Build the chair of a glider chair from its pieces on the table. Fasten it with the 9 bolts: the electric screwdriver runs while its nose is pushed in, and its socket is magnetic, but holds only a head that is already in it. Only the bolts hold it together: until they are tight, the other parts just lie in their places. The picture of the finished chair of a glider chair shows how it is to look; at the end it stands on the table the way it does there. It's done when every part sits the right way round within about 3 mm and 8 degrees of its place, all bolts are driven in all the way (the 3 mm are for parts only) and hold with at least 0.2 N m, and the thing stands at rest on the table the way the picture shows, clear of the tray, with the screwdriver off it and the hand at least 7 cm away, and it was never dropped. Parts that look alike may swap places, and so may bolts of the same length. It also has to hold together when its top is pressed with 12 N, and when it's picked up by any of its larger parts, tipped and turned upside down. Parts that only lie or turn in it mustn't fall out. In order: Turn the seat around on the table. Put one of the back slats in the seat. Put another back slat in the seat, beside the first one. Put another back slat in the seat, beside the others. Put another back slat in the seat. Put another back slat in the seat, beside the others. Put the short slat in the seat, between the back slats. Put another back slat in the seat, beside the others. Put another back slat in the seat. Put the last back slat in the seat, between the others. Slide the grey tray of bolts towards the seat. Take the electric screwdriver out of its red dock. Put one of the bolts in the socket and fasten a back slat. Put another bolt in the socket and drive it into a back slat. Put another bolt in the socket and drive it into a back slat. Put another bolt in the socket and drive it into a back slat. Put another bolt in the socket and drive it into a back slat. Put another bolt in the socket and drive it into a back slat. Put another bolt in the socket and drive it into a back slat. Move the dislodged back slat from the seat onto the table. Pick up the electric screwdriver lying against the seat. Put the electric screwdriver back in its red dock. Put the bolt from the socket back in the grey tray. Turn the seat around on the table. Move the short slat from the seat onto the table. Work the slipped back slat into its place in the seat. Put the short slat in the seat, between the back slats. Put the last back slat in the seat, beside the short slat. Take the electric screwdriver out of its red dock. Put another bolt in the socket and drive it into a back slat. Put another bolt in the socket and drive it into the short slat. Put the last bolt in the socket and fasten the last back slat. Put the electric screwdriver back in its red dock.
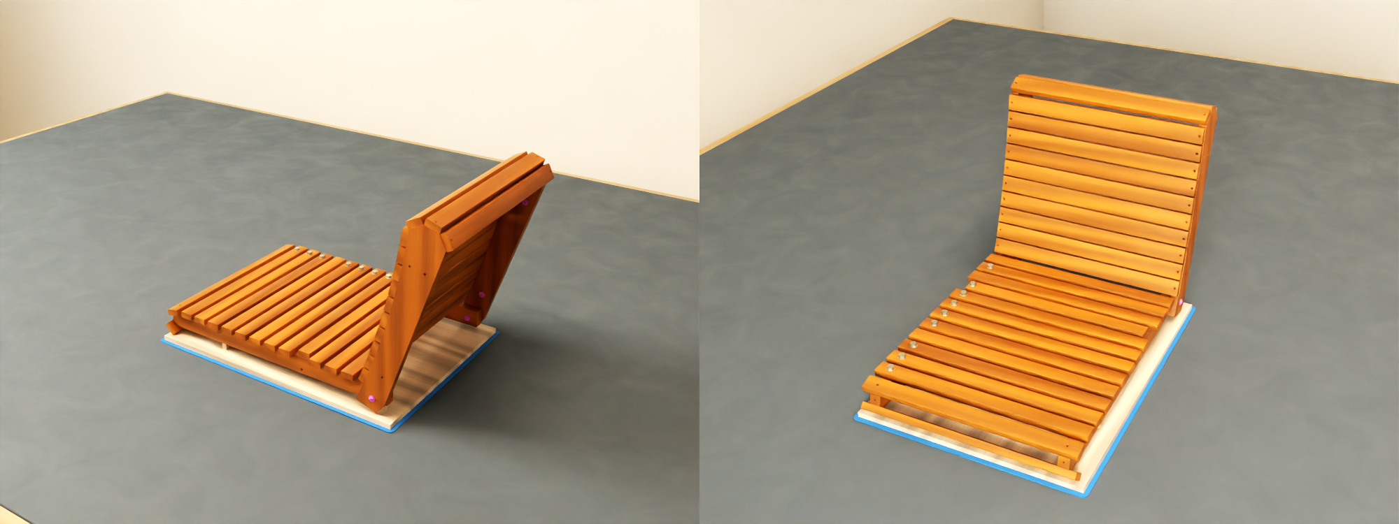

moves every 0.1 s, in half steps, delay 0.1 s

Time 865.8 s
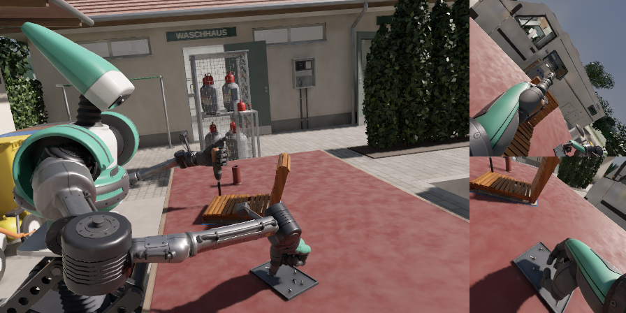C513 R519615425475595517557500582000t518536606i518558608m506543574r490540566l479539559e446557357 L483566544539492408408503460000t568406579i522451582m505455581r489459578l471453577e361591567

hold
hold
hold
L500508500497500501500
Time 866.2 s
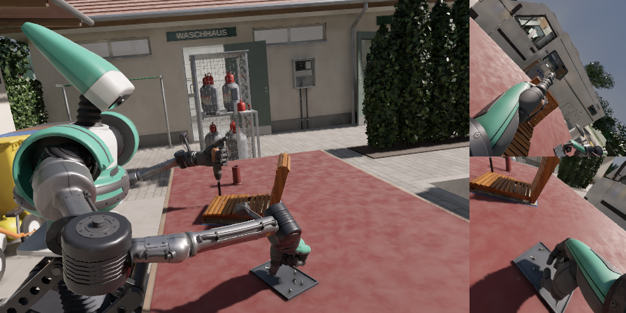C513 R519615425475595517557500582000t518536606i518558608m506543574r490540566l479539559e446557357 L483566544539492408408503460000t568406579i522451582m505455581r489459578l471453577e361591567

Le498502496
hold
hold
hold
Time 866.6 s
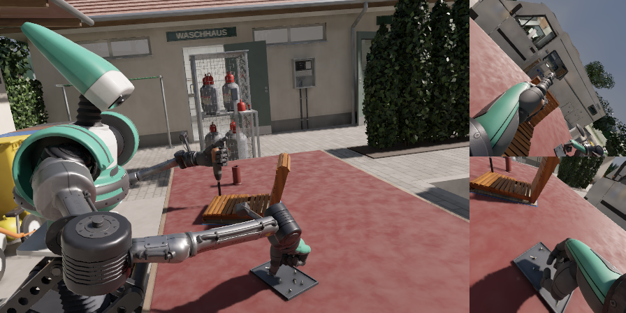C513 R519615425475595517557500582000t518536606i518558608m506543574r490540566l479539559e446557357 L483566544539492408408504460000t568406579i522451582m505455581r489459578l471453577e361591567

hold
hold
hold
hold
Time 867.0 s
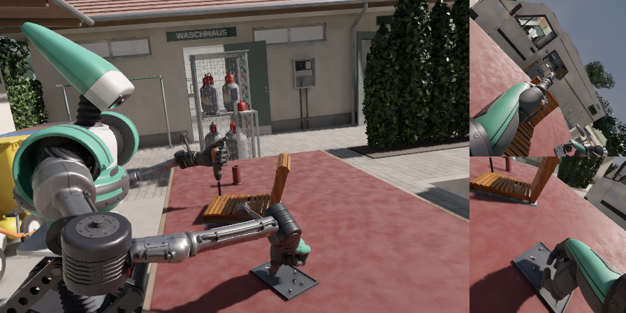C513 R519615425475595517557500582000t518536606i518558608m506543574r490540566l479539559e446557357 L483566544539492408408504460000t568406579i522451582m505455581r489459578l471453577e361591567

L500508500
hold
hold
hold
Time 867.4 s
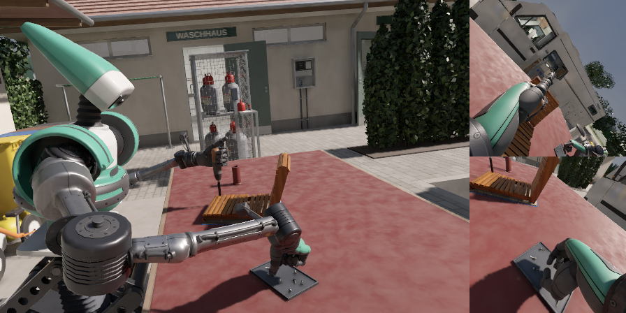C513 R519615425475595517557500582000t518536606i518558608m506543574r490540566l479539559e446557357 L483567544539492408408504460000t568406579i522451582m505455581r489459578l471453577e361591567

hold
hold
hold
hold
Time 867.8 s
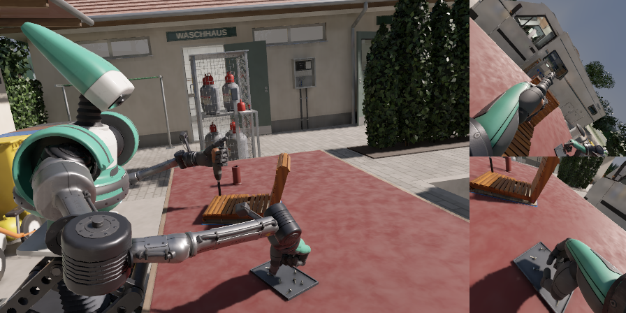C513 R519615425475595517557500582000t518536606i518558608m506543574r490540566l479539559e446557357 L483567544539492408408504460000t568406579i522451582m505455581r489459578l471453577e361591567

hold
hold
hold
L501508503
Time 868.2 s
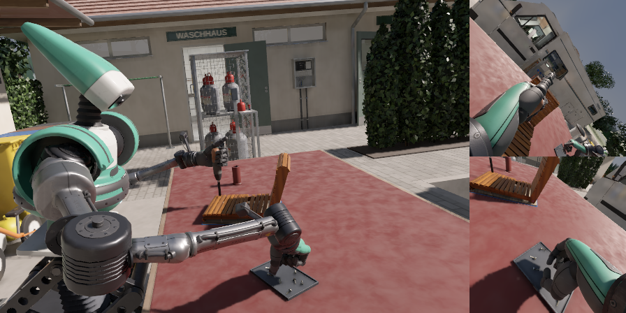C513 R519615425475595517557500582000t518536606i518558608m506543574r490540566l479539559e446557357 L483567544539492408408504460000t568406579i522451582m505455581r489459578l471453577e361591567

hold
hold
L500510500
hold
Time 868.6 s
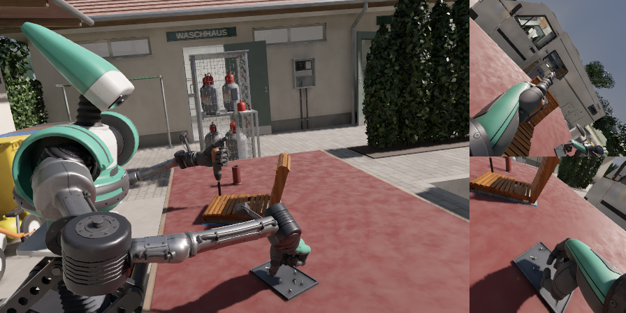C513 R519615425475595517557500582000t518536606i518558608m506543574r490540566l479539559e446557357 L483567544539492408408504460000t568406579i522451582m505455581r489459578l471453577e361591567

hold
hold
hold
hold
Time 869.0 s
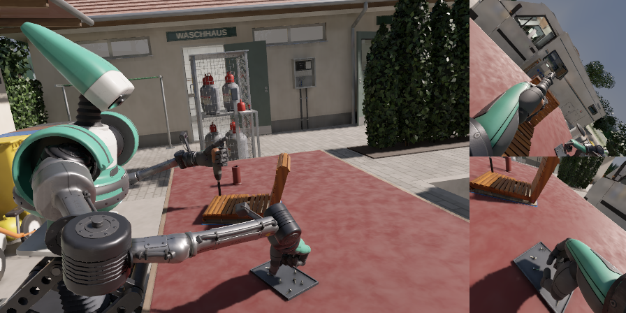C513 R519615425475595517557500582000t518536606i518558608m506543574r490540566l479539559e446557357 L483567543539492408408504460000t568406579i522451582m505455581r489459578l471453577e361591567

hold
hold
hold
L501508503
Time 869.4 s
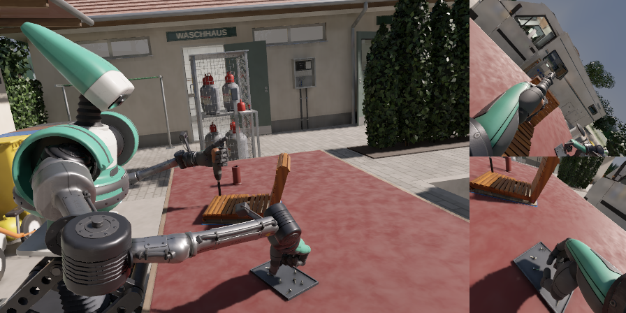C513 R519615425475595517557500582000t518536606i518558608m506543574r490540566l479539559e446557357 L483567543539492408408504460000t568406579i522451582m505455581r489459578l471453577e361591567

L501506503
hold
hold
hold
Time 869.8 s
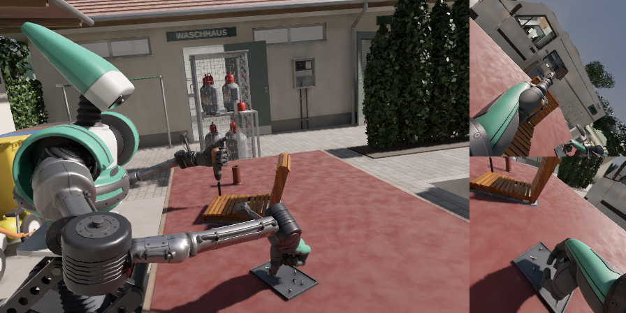C513 R519615425475595517557500582000t518536606i518558608m506543574r490540566l479539559e446557357 L483567544539492408408504460000t568406579i522451582m505455581r489459578l471453577e361591567

hold
L500506500
hold
hold
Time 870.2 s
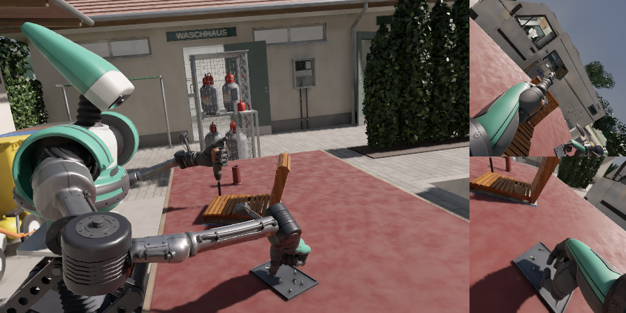C513 R519615425475595517557500582000t518536606i518558608m506543574r490540566l479539559e446557357 L483566544539492408408504460000t568406579i522451582m505455581r489459578l471453577e361591567

hold
hold
hold
hold
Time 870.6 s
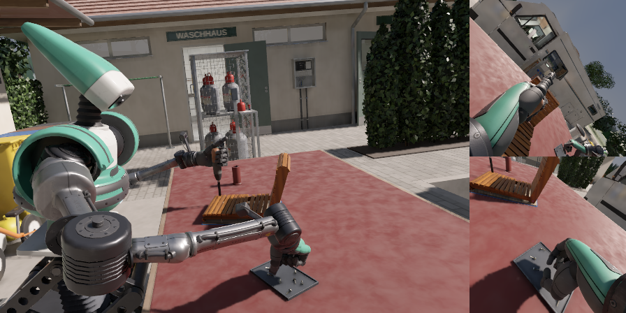C513 R519615425475595517557500582000t518536606i518558608m506543574r490540566l479539559e446557357 L483566544539492408408504460000t568406579i522451582m505455581r489459578l471453577e361591567

hold
hold
hold
L500508500
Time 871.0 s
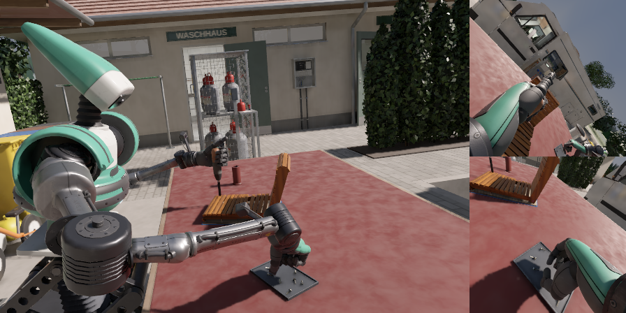C513 R519615425475595517557500582000t518536606i518558608m506543574r490540566l479539559e446557357 L483566544539492408408504460000t568406579i522451582m505455581r489459578l471453577e361591567

hold
hold
hold
hold
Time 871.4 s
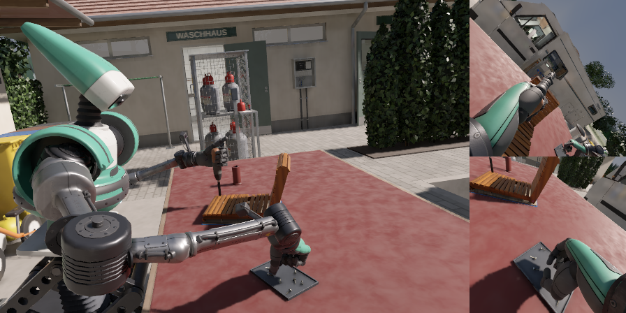C513 R519615425475595517557500582000t518536606i518558608m506543574r490540566l479539559e446557357 L483567544539492408408504460000t568406579i522451582m505455581r489459578l471453577e361591567

hold
hold
hold
hold
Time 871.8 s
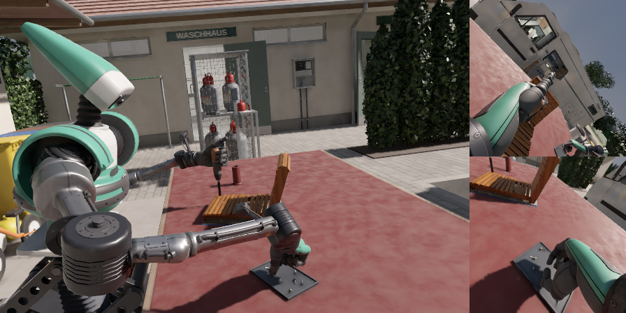C513 R519615425475595517557500582000t518536606i518558608m506543574r490540566l479539559e446557357 L483567544539492408408504460000t568406579i522451582m505455581r489459578l471453577e361591567

hold
hold
hold
hold
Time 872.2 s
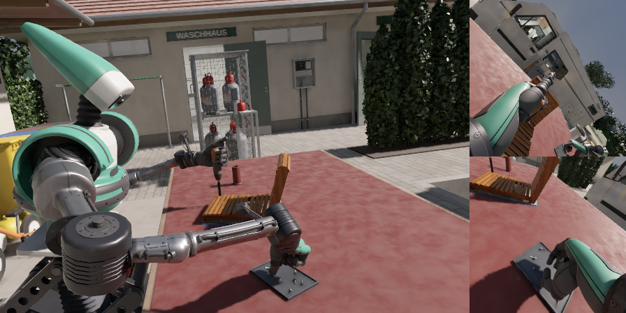C513 R519615425475595517557500582000t518536606i518558608m506543574r490540566l479539559e446557357 L483567544539492408408504460000t568406579i522451582m505455581r489459578l471453577e361591567

hold
L499504502
R495504504 L500492500499500502500
R491506506502500501500 L498476499
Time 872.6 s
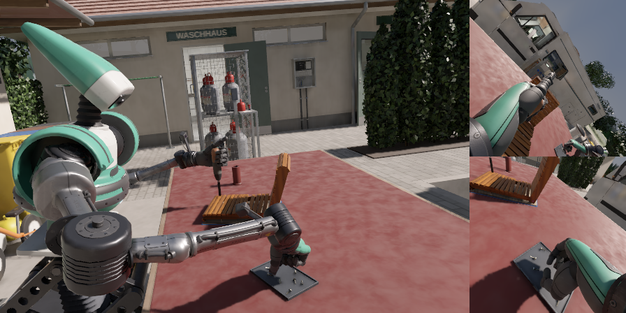C513 R519615425475595517557500582000t518536606i518558608m506543574r490540566l479539559e446557357 L483566544539492408408504460000t568406579i522451582m505455581r489459578l471453577e361591567

R487508508 L498460499499500502500
R487508508 L498446499e500474529
R486514507 L498458499m500501496
R490516505 L500476500
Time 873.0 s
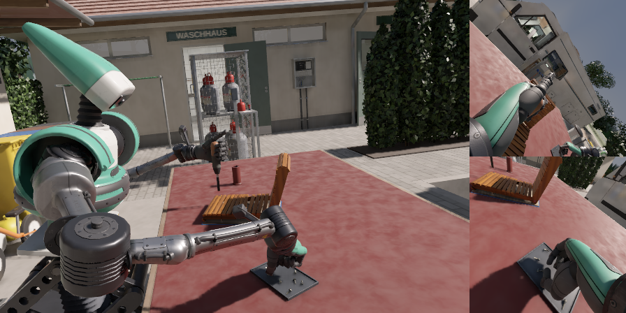C513 R517617427474595518557500582000t518536606i518558608m506543574r490540566l479539559e445558356 L483559543539492408408503461000t568405579i522451582m505455581r489460578l471453577e361588571

R493516503
R499510502 L500496500
R500506500
hold
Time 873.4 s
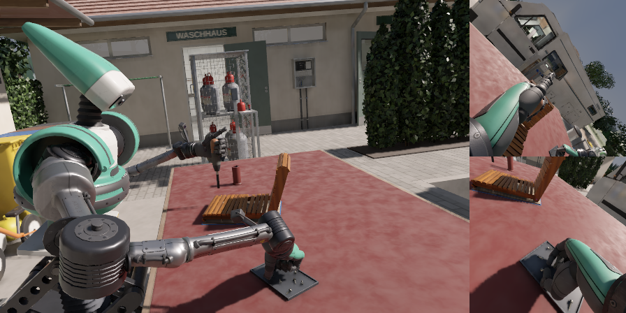C513 R516619427474595518557500582000t518536606i518558608m506543574r490540566l479539559e445558356 L483557544539492408408503461000t568405579i522451582m505455580r489460578l471453577e361586573

R498500499 L498498499
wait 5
R500500500
R500504500
R497506501
R497508501
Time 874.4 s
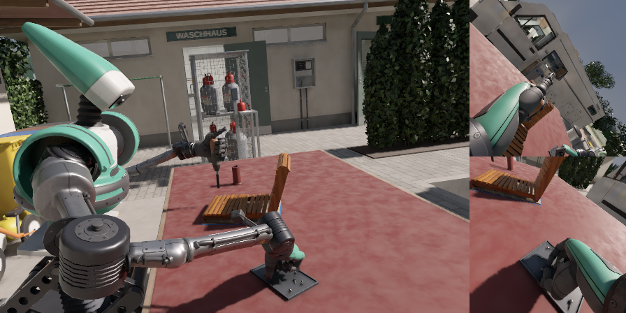C513 R516620427474595518557500582000t518536606i518558608m506543574r490540566l479539559e445559356 L483557544539492408408503461000t568405579i522451582m505455580r489460578l471453577e361586572

R498506499
R500506500
R500504500
R500504500
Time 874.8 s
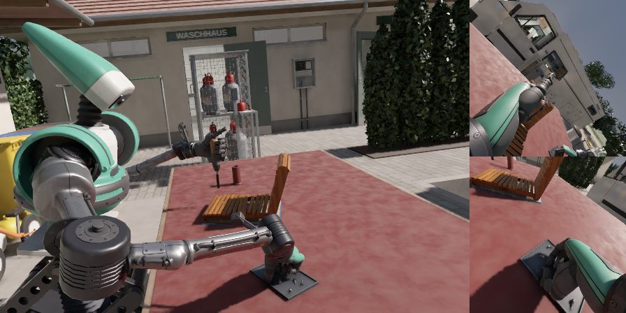C513 R515621427474595518557500582000t518536606i518558608m506543574r490540566l479539559e445559356 L483557544539492408408503461000t568405579i522451582m505455580r489460578l471453577e361586572

R498504499
R500500500
hold
hold
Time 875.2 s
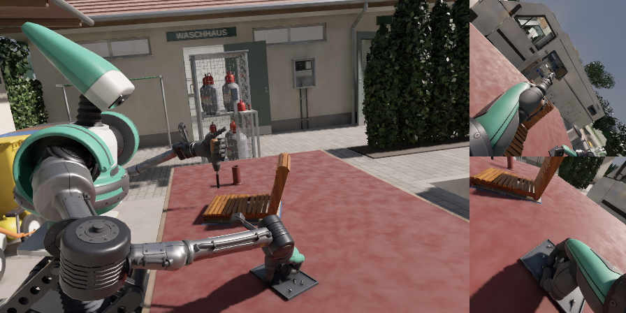C513 R515621427474595518557500582000t518536606i518558608m506543574r490540566l479539559e445559357 L483557544539492408408503461000t568405579i522451582m505455580r489460578l471453577e361586572

hold
Rt499500501
hold
R498500499
hold
R498504499t499501500i500498500
Rt500501499i500498499
Rt501503498i501496498m500500497r500500498l500500498
R500504500t501505497i501494497r500500497
Ri501495498m500500497l501500497
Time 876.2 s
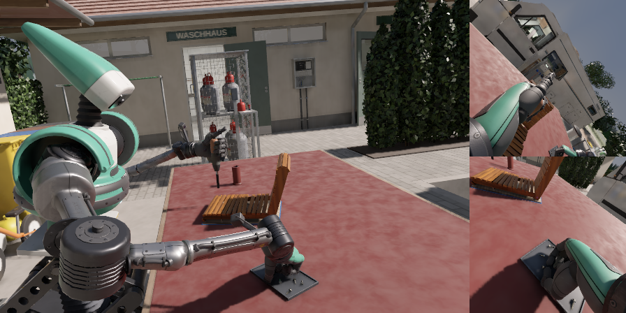C513 R515622427474595518557500582000t518537605i519556607m506543574r490540565l479539559e445559357 L483557544539492408408503461000t568405579i522451582m505455580r489460578l471453577e361586572

Rt500504499m500500497r500500497l501501497
Rt500503500m500500497r500500497
Rt500503499m500500497l500500498
Rt500504499i500496499m500500497r500500497l500500498
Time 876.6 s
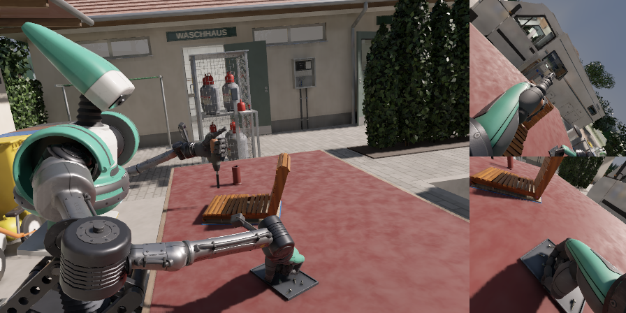C513 R515622427474595518557500582000t518540604i519554606m506543569r490540562l479540555e445559357 L483557544539492408408503461000t568405579i522451582m505455580r489460578l471453577e361586572

R500500500m500500497l500500498
R500498500m500500497r500501497l500501498
R500494500t500505498i501495498m500500497l500501498
R498490499m500501498r500501498
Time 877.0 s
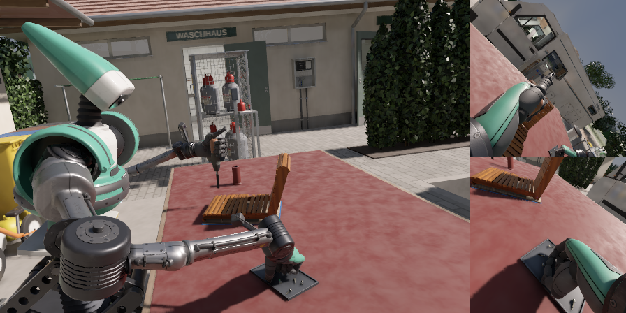C513 R515622427474595518557500582000t518540605i519553607m507543565r490541558l479540553e445559357 L483557544539492408408503461000t568405579i522451582m505455580r489460578l471453577e361586572

R500484500r500501498l500501499
R500482500m500501499
R500482500m500501499r499501499
R499484497r499501499
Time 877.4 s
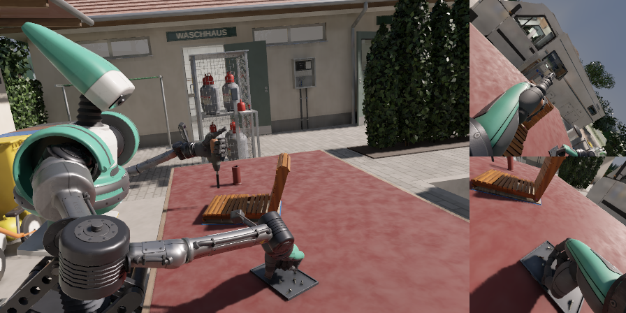C513 R515619427474595518557500582000t518540606i519553607m507544563r490542556l478541551e445558356 L483557544539492408408503461000t568405579i522451582m505455580r489460578l471453577e361586572

hold
R500494500
Rr500501500
hold
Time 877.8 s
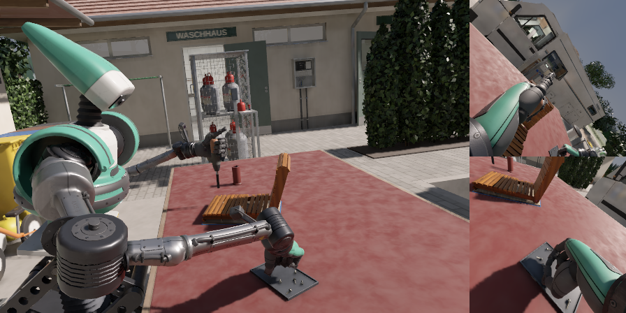C513 R515617427474595518557500582000t518540606i519553607m507545563r490542556l478542551e444558356 L483557544539492408408503461000t568405579i522451582m505455580r489460578l471453577e361586572

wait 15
Rt501505497
hold
hold
hold
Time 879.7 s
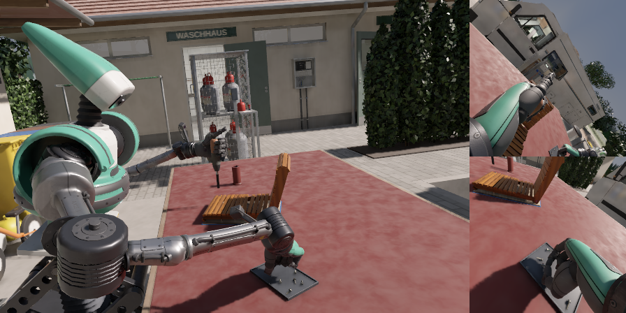C513 R515617427474595518557500582000t518540606i519553607m507545563r490543556l478542551e445558356 L483557544539492408408503461000t568405579i522451582m505455580r489460578l471453577e361586572

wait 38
R497492501t502510494i502491494m500500501r500500501 L499492494500502500500
R496480502t502516490i503486490 L496482488498506499500
R491470511503498507500t503517489i504485489 L493474471495514497500
R482466524506496516500i504484489r500500499 L489470455491524496500
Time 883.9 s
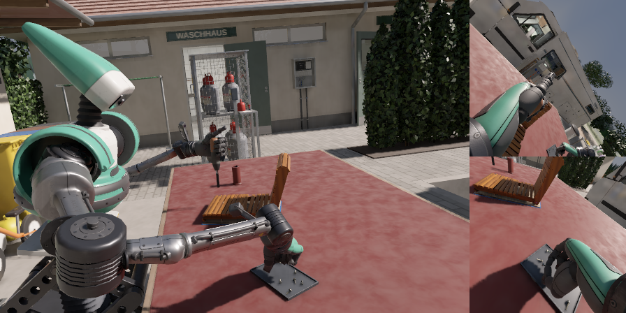C513 R515615427474595518557500582000t518541606i519553607m507545563r490543557l478542551e444557356 L483555542537491407407503463000t568405579i522451582m505455580r489460578l471453577e362586573

R469466540510494528500 L484468437487534494500
R457468551512494537500m500500499 L480466425485540490500
R449468560514494540500t503517488 L474464416486546488500
R444468564515492543500 L469460413489550488500
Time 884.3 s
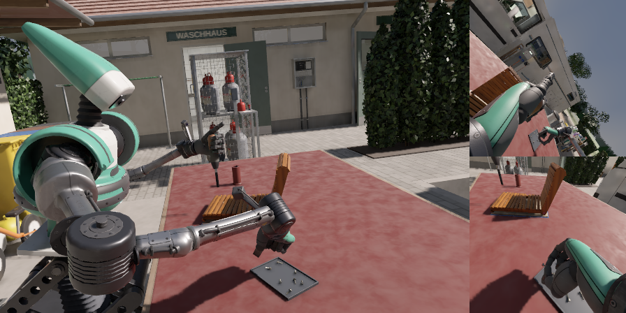C513 R507608436455586523553505584000t518541606i519553608m507545563r490543556l478541551e447558358 L479548529513480403401506485000t568405579i522451582m505455580r489460578l471453577e368590572

R443468565516492544500 L464458412493552486500e565514507
R445470566516492544500 L460458414494552484500
R445472566518492545500e523516527 L456458414497554483500
R442472567518492545500 L452460416499556483500r500500496
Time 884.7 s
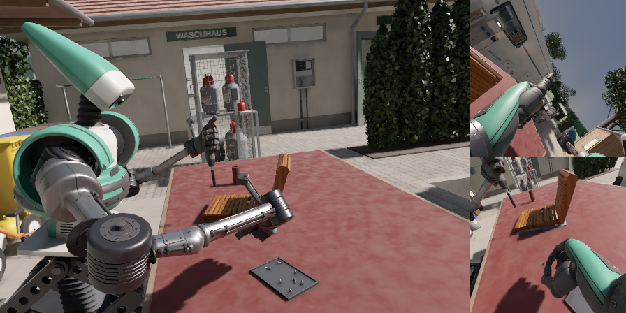C513 R495601449431566529546510588000t518541606i519553607m507545562r490543556l478541551e451561363 L470540511476474406403516520000t567405579i522451582m505455580r489460578l471453577e381594572

R443470565516492544500 L451460418503556481500
R443472565515492543500 L447462420506556480500i500501496
R445474562514492540500 L445464423508554481500
R448476557514494538500 L448470430510550480500
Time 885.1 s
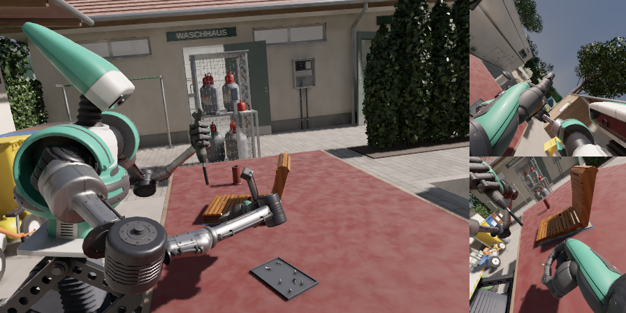C513 R483594463413539530538513592000t518541606i519553607m507545562r490543556l478541551e455566368 L458533496439481423421526556000t567405579i522452582m505455580r489460577l471453577e399595572

R454476549513494535500 L454480439512546482500m500500496
R460480543511496531500 L461490446513540484500l500501499
R465484539510496525500 L472504455510532488500e559488479
R469486532508496520500 L481518466507522490500
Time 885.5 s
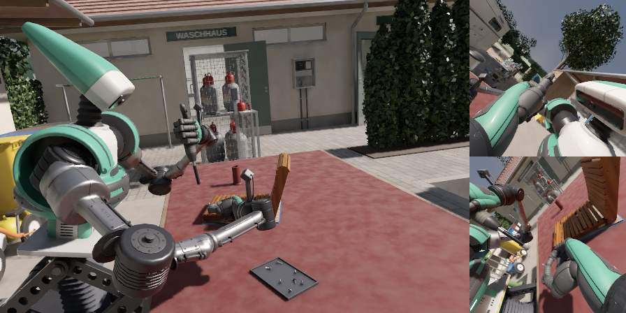C513 R474589473406515529531513594000t518541606i519553607m507545562r490543556l478541551e456572373 L449530484417493445445529578000t567405579i522452582m505455580r489460577l471454577e417593567

R475488527508496517500 L493528478504512493500r500500496l500501498
R479490522505498515500 L499528490
R486494515503500509500e502502504 L502520497
L501508498
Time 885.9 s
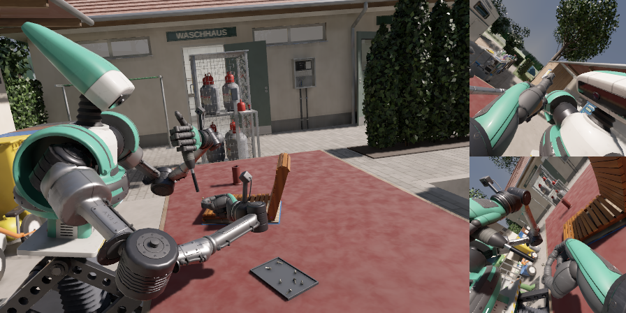C513 R469587478404503527527512595000t518541606i519553607m507545562r490543556l478541551e456575376 L447536481413497451453529583000t567405579i522452582m505455580r489460577l471454577e421593564

hold
R500498500500500500500
L498498499499500497500
hold
hold
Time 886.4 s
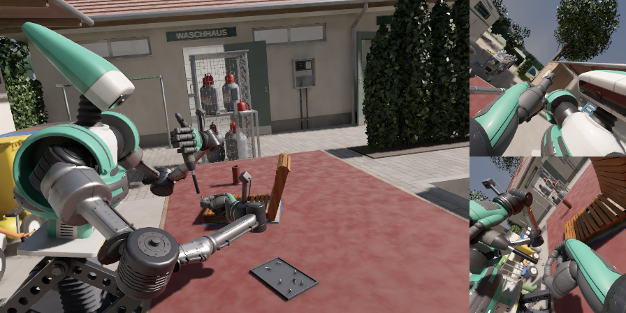C513 R469586478404502527527512595000t518541606i519553607m507545562r490543556l478541551e457575376 L447536481413497451452529583000t567405579i522452582m505455580r489460577l471454577e421594564

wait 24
R498500499500502500500
R497500498501510498500
R496500499504518498500e473510475
R496498499505524496500e462516470
